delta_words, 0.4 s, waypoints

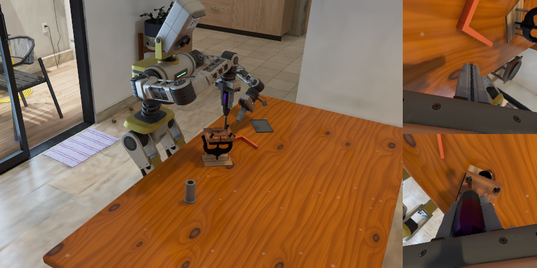R 137 718 1630, 1 100 1, 67 0 -74, 32. L 226 907 1871, -46 70 -54, -46 -71 -53, 2. Base. Camera 993, 2 47 88, 100 -3 0

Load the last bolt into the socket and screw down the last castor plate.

R down 7 tipaway 0 close 10 L left 22 up 36 near 25 tipnear 30 cw 20 tipright 16 close 2 B500500500
